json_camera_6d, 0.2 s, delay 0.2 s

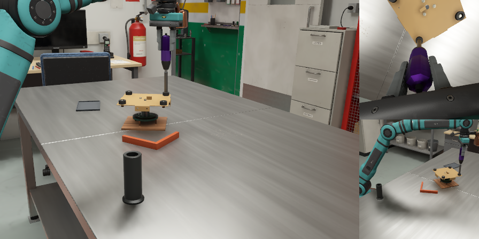R -49 -263 1286, -2 96 30, -94 -12 32, 34. Base. Camera 398, 2 -96 -29
{"arm": {"position": [-0.049, -0.263, 1.286], "rotation": [-0.339, 0.273, -0.900, -0.941, -0.115, 0.319], "gripper": 0.034}, "base": [0.000, 0.000, 0.000]}

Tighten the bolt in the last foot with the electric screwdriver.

{"arm": {"position": [-0.049, -0.258, 1.288], "rotation": [-0.340, 0.267, -0.902, -0.940, -0.116, 0.320], "gripper": 0.024}, "base": [0.000, 0.000, 0.000]}
